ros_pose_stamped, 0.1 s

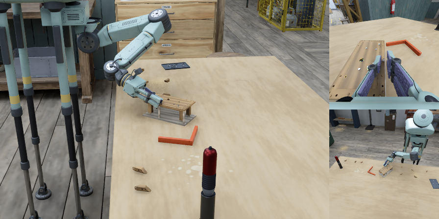R 528 -431 86, 76 -53 -37, -57 -82 0, 14. Base. Camera 429 -2030 760, 7 91 -41, 100 -8 0
pose: {position: {x: 0.5281, y: -0.4309, z: 0.0855}, orientation: {x: 0.790, y: -0.247, z: 0.535, w: 0.167}}
gripper: {position: 0.0143}
base: {forward: 0.0000, left: 0.0000, turn_left: 0.000}

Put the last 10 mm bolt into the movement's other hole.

pose: {position: {x: 0.5280, y: -0.4307, z: 0.0848}, orientation: {x: 0.790, y: -0.247, z: 0.535, w: 0.168}}
gripper: {position: 0.0003}
base: {forward: -0.0001, left: -0.0001, turn_left: 0.000}
